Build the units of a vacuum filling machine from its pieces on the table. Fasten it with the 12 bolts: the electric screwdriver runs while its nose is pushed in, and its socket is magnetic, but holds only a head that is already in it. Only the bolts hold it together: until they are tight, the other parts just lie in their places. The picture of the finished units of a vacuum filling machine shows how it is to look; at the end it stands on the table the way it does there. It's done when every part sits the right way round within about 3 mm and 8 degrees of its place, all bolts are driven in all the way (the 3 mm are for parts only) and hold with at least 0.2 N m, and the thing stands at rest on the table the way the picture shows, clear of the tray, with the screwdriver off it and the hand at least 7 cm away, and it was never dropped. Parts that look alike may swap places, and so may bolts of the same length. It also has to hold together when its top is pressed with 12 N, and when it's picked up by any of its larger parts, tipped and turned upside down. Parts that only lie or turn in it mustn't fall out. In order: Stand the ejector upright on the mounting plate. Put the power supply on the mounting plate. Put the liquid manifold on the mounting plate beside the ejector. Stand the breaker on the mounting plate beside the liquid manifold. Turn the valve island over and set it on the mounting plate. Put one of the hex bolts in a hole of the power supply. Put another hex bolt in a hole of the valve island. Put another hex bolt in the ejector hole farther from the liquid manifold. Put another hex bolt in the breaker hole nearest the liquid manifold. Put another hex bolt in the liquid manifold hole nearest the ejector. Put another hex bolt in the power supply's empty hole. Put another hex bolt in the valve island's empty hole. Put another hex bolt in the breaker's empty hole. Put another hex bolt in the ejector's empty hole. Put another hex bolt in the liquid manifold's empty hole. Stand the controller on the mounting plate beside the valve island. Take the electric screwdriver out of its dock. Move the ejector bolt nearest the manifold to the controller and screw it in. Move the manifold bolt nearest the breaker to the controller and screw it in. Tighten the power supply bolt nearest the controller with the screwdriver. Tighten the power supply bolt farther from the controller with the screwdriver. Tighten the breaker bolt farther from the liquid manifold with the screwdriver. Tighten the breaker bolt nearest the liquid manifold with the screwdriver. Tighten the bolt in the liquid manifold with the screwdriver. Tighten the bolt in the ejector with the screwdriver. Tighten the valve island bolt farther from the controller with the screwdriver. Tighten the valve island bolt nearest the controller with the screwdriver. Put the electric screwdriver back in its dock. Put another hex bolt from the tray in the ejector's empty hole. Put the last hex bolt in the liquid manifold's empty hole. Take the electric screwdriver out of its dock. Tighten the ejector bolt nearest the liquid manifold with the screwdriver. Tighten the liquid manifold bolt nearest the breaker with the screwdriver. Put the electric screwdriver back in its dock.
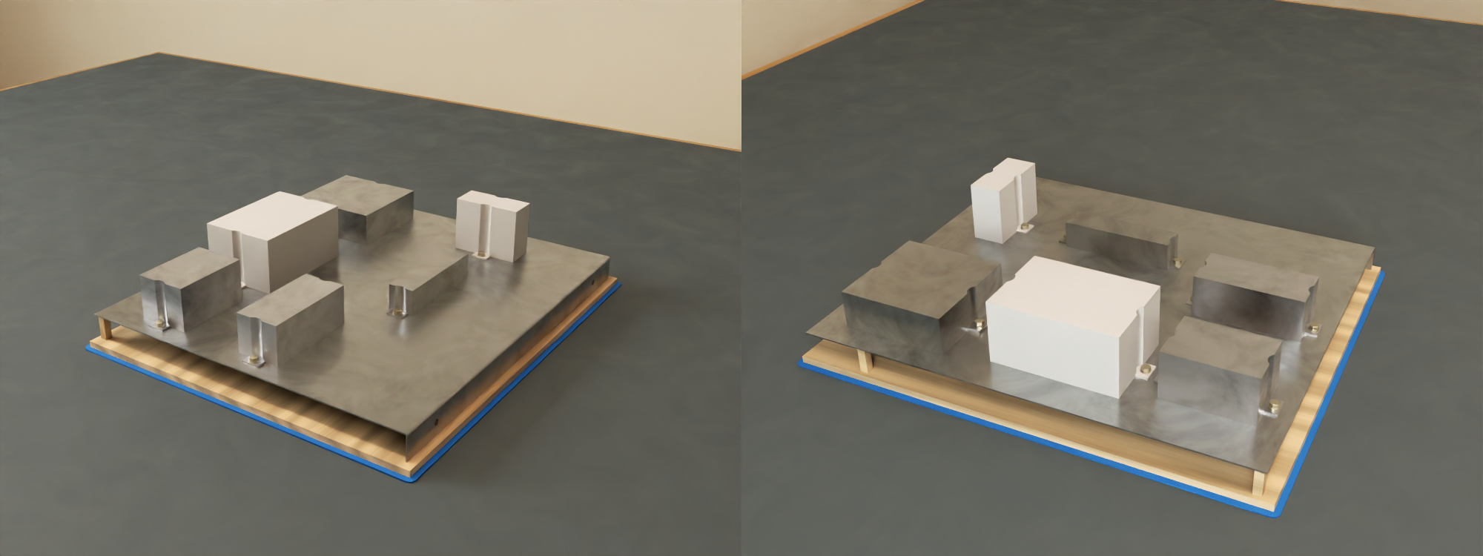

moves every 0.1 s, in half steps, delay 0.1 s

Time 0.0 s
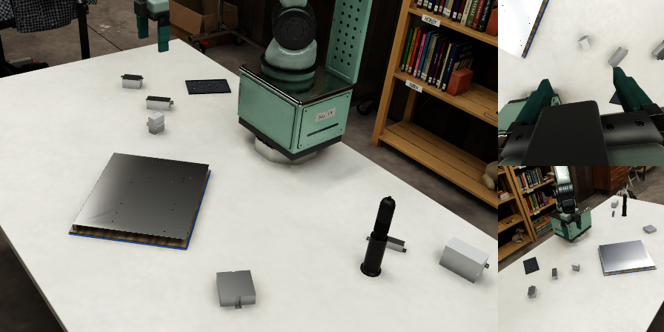C534 R445658621500600501438500578094e509549621

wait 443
R500504502500504500500
R499514508500516502500
R497526518500530502500
R493540527499548504500
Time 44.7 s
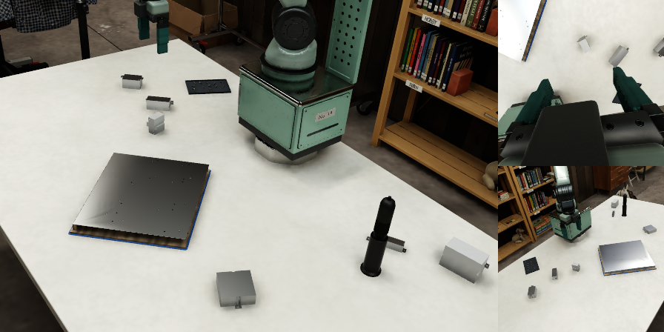C534 R445661623499600500448499585094e507549621

R490550533497560506500
R492556537497566506500
R493556539499568506500
R495558540501570506500
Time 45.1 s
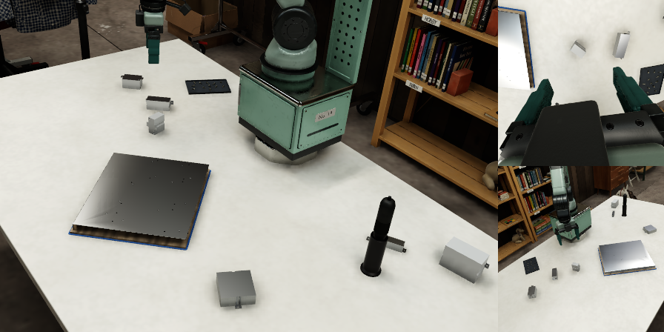C534 R443672631495600500493500600094e499553622

R495556542501570506500
R499554542503566507500
R500558545503568507500
R500558545503570507500
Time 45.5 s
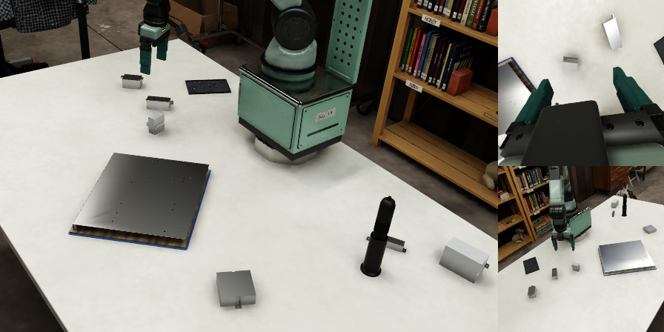C534 R443685640492600505545499590094e489558621

R500556545505568505500
R502558545505568505500
R500556545505566505500
R500556545506568503500
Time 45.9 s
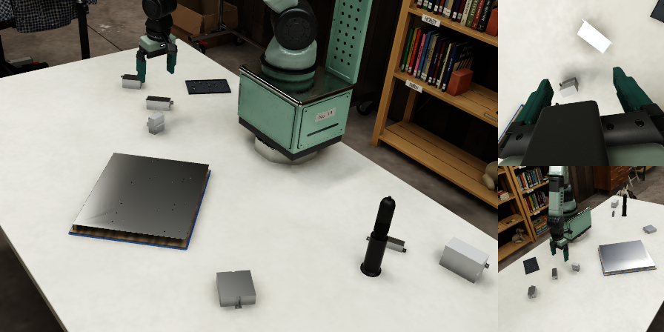C534 R443698650493599513583499555094e477567620

R501554543506566503500
R501554543506566503500
R499550538506560503500
R497538528506546501500
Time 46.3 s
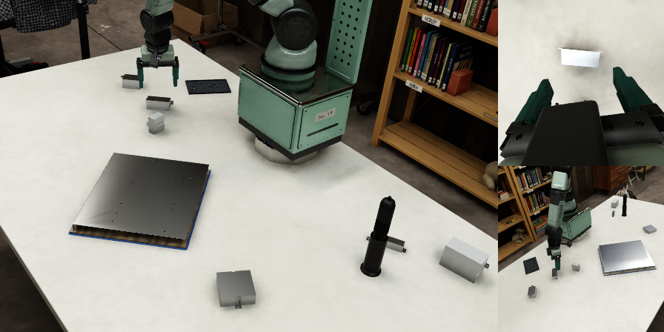C534 R443709659499598519600499510094e467579618

R499526518504532501500
R501512508
hold
R500500500500500500500
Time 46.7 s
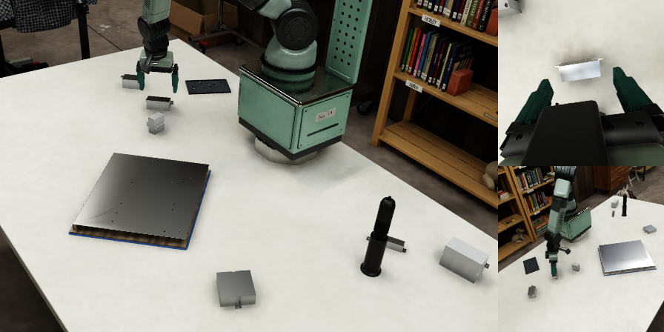C534 R443713662502598520600499495094e463584617

hold
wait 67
R498504498506500499500
R499508492514500498497
R500514486527502499500
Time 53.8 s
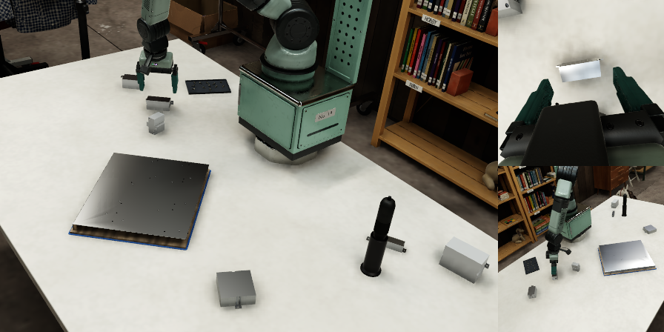C534 R443713661502597525600499495094e462586611

R499520482539502499495
R495522481543502499500
R495522485541500499500
R497520495529500499500
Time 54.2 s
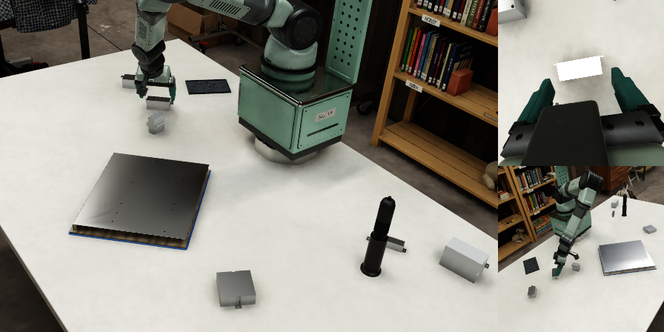C534 R442718657504586552600500493089e463606579

R500518502514500498500
R499512504
R500506502502500500500
hold
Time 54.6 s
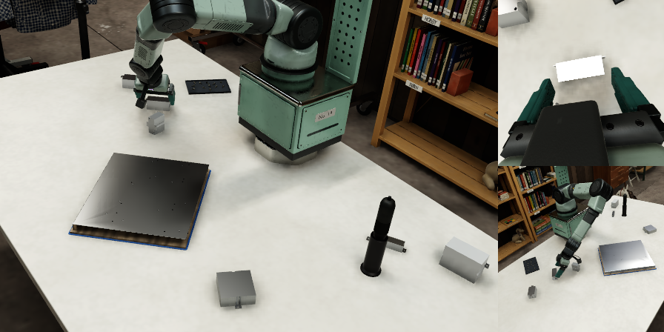C534 R442721658504582557600500493089e463613573

hold
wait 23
R501504504
R503512509
R502520514
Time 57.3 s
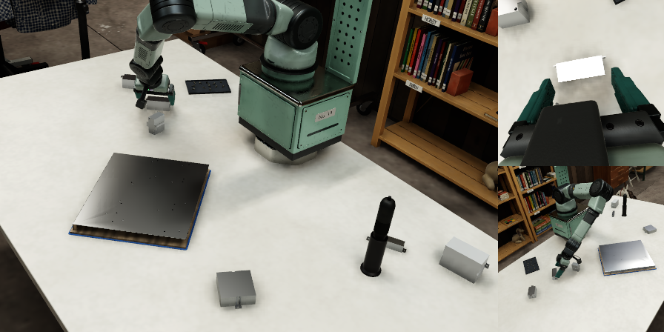C534 R442721658504582557600500493089e463614574

R499524518
R499524516
R502520511
R503512507
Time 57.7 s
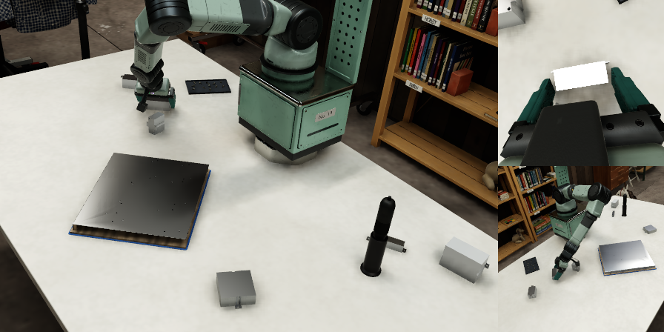C534 R442726662504582557600500493089e460618578

hold
R500500502
R500500500498500500460
R500500500498500500460
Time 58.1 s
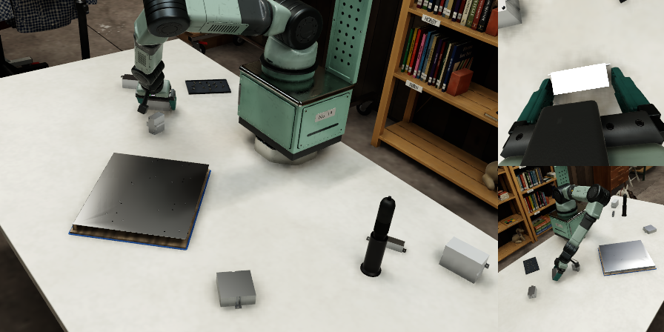C534 R442727662504582557600500493089e459617579

R500500500500500500460
R500500500500500500460
R500500500500500500490
R500500500500500500490
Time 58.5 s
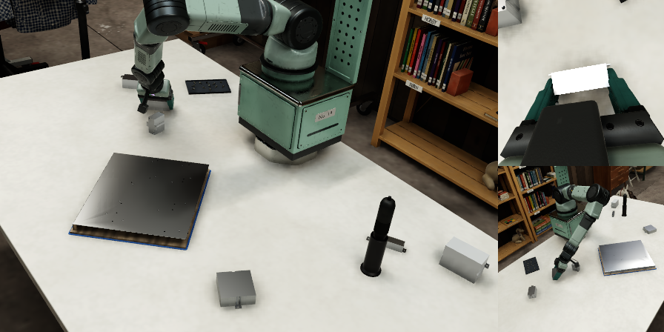C534 R442727662504582557600499493074e459617579

R500500500500500500490
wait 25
R500490500
R500474500
R499458492496498499500
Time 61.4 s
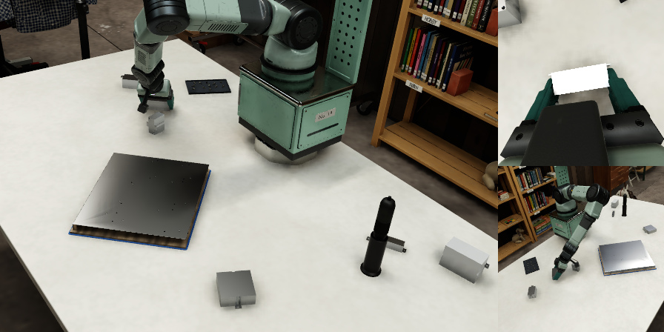C534 R442726662504582557600499493074e460615579

R499444480492492499500
R500442455480480497500
R500446427468468497500
R502452407459462493500
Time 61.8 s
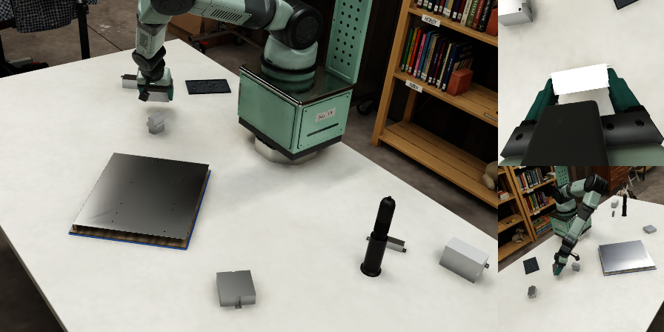C534 R442715655500588547600498504074e465593587

R501456399455458490500
R500460394453456488500
R500466392454454484500
R504474393455454478500
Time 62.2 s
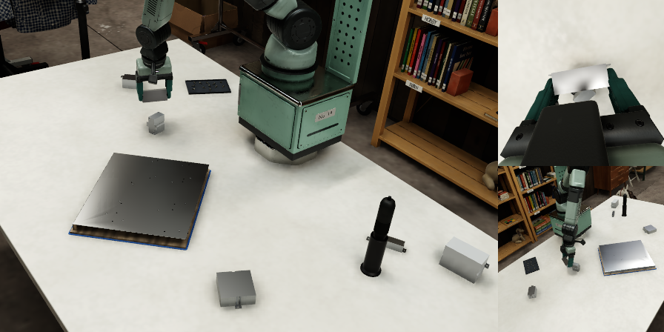C534 R443706633497599515593497536074e474573605

R506482394458454474500
R509488390458452470500
R514494393459452467500
R518500394462452463500
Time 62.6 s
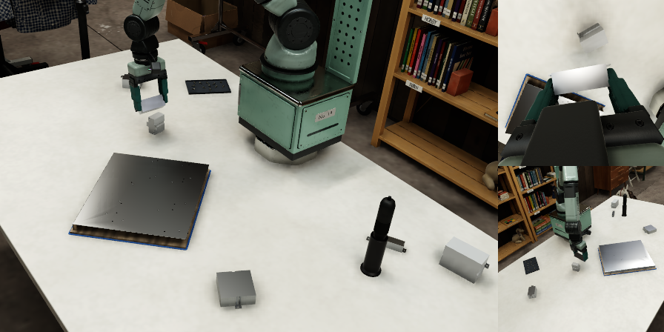C534 R444702610516598486574497567074e472574611

R520504396468454462500
R522512396473454459500
R521520400475454457500
R521530404479456456500
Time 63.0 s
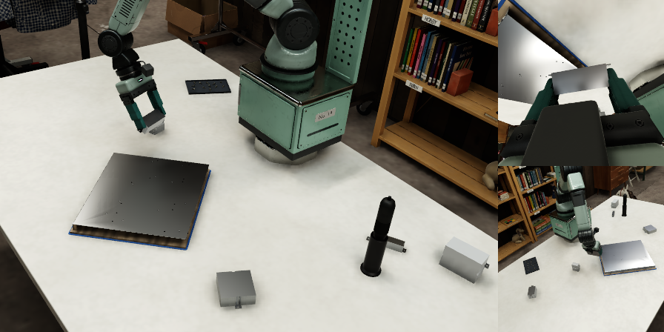C534 R448703588550583477545497589074e461589606

R518536410483458456500
R515538427488464463500
R511542449491474472500
R505540472495486485500
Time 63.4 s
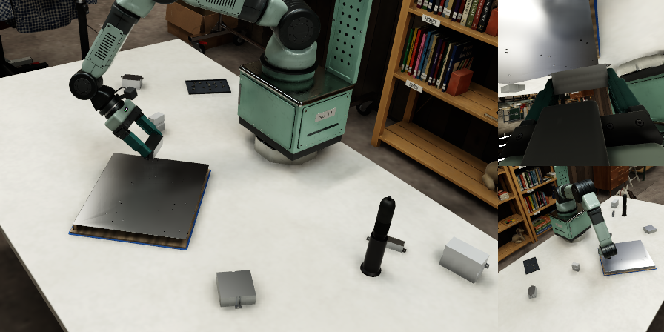C534 R451711570577562488516499599074e453614596

R502536486497494493500
R499524496
hold
R500500500
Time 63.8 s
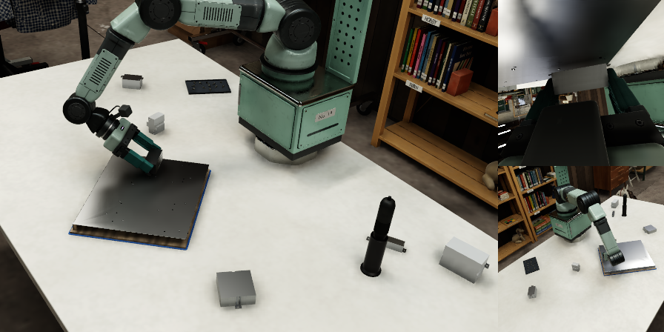C534 R452718568581558490512500599074e452621594

hold
hold
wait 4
R502502500
R504506499
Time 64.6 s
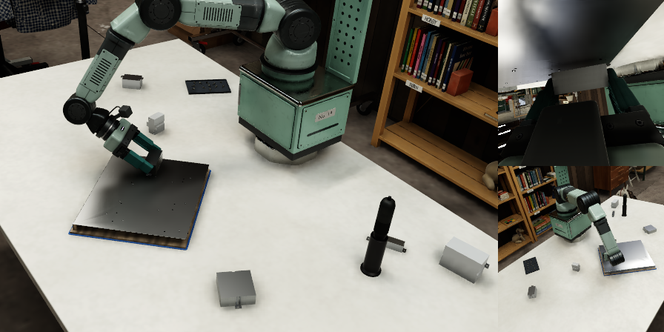C534 R452718568581558490512500599074e452621594

R502506498
R500504498
R500504500
R500504500
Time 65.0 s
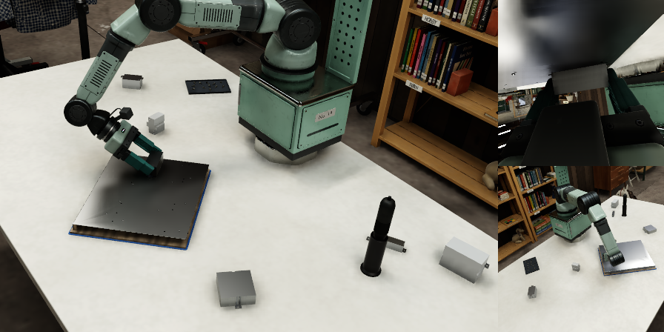C534 R452719567581558490512500599074e452622594

R500504500
R500504500
hold
R500502500
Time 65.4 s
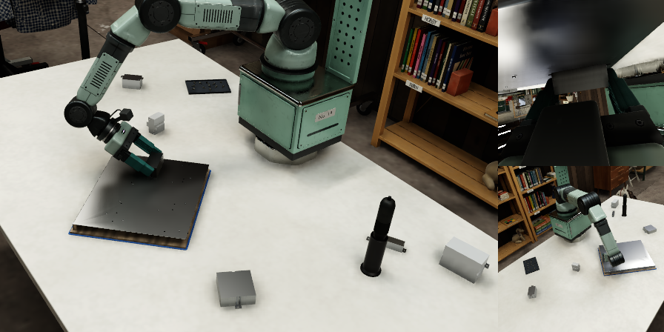C534 R452720567581558490512500599074e452623594

hold
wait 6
R500502500500500502514
R500502500500500502507
hold
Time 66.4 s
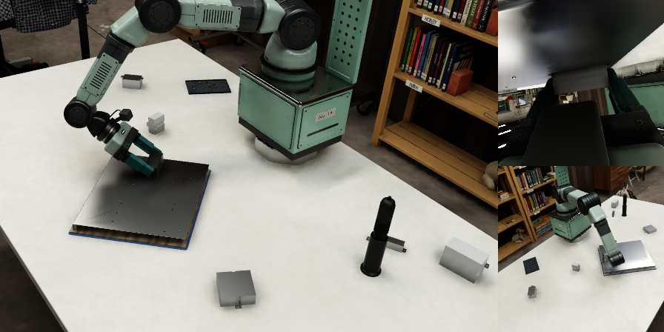C534 R452720567581558491512500599086e452623594

hold
hold
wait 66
R498492500
R496476501
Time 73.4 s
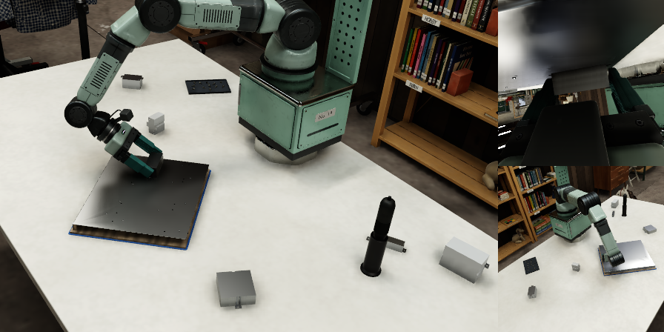C534 R452720567581558490512500599081e452622594

R496456499
R494440497500498500500
R505446481499488504505
R526470454498472514500
